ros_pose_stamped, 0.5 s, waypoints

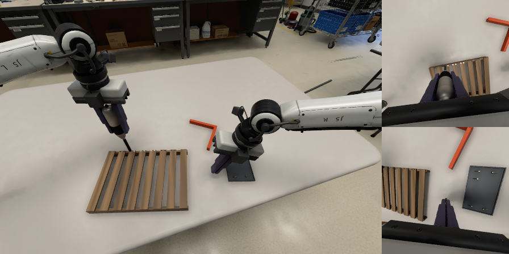R 395 -77 57, -2 32 -95, 1 -95 -32, 2. L 476 245 165, -3 0 -100, 0 -100 0, 36. Base. Head 1 48. Camera 148 2 542, 67 2 -74, 2 -100 0
right_pose: {position: {x: 0.3949, y: -0.0769, z: 0.0571}, orientation: {x: -0.987, y: -0.007, z: 0.008, w: 0.160}}
right_gripper: {position: 0.0018}
left_pose: {position: {x: 0.4758, y: 0.2446, z: 0.1646}, orientation: {x: -1.000, y: -0.002, z: 0.015, w: 0.000}}
left_gripper: {position: 0.0358}
base: {forward: 0.0000, left: 0.0000, turn_left: 0.000}
head: {pan: 0.023, tilt: 0.838}

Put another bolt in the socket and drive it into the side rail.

right_pose: {position: {x: 0.3758, y: -0.0347, z: 0.0648}, orientation: {x: -0.922, y: -0.312, z: -0.064, w: 0.219}}
right_gripper: {position: 0.0000}
left_pose: {position: {x: 0.4748, y: 0.2459, z: 0.1604}, orientation: {x: -1.000, y: -0.002, z: 0.015, w: 0.000}}
left_gripper: {position: 0.0260}
base: {forward: 0.0000, left: -0.0001, turn_left: 0.000}
